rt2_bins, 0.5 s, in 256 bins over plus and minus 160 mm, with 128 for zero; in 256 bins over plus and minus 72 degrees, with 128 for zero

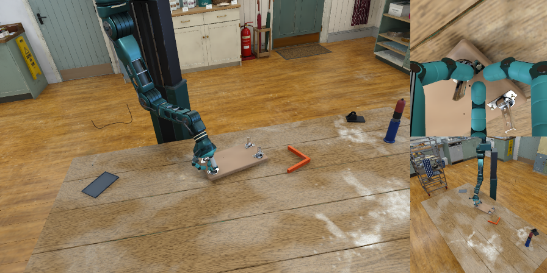R 157 435 46, 0 3 -100, -34 -94 -3, 15, tips 0 -16 137, 13 8 137, -13 8 136. Base. Camera 907 1019 870, -66 -50 -56, -54 83 -11

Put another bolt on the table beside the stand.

0 128 128 131 127 128 128 230 128 128 128 128 128 128 128 128 128 128 128 128
